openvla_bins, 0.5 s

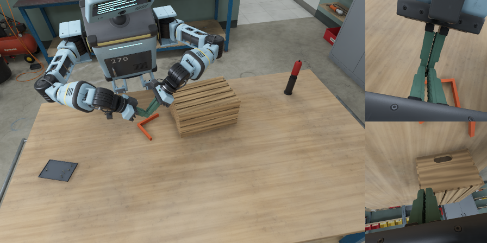R -161 -33 1043, 69 26 68, -38 -67 64, 2. L -143 -48 1037, -62 70 35, -38 -66 65, 7. Base. Camera 931, -4 -68 -73

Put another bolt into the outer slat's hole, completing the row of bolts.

128 128 128 128 128 128 37 128 128 128 128 128 128 0 128 128 128
